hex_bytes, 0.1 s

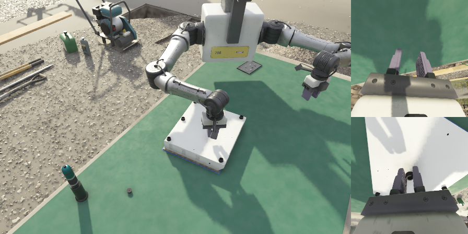R 152 772 689, 0 100 1, -100 0 -6, 18. L 612 709 857, 0 100 -1, 93 0 38, 36. Base. Camera 878, 0 70 71, 100 1 0

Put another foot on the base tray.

8AD8CE80F8087F880FFFF8008008008008008009CF800800800
